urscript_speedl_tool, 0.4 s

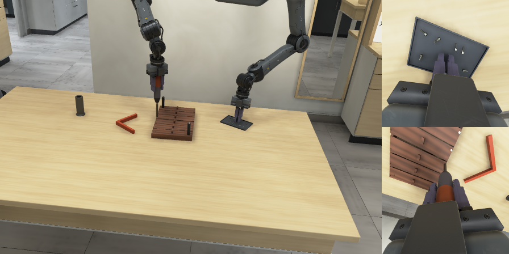R -126 703 1668, 1 100 0, -85 1 -53, 34. L 297 876 1706, -8 98 -19, -92 0 39, 8. Base. Camera 893, 3 48 88, 100 -6 0

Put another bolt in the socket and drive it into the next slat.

speedl(in_tool([-0.001, 0.000, 0.001, 0.00, 0.00, 0.00]), a=5) # right
rq_move(255) # right
speedl(in_tool([-0.002, -0.002, 0.000, 0.00, 0.00, -0.01]), a=5) # left
rq_move(255) # left
set_base([0.000, 0.000, 0.000])
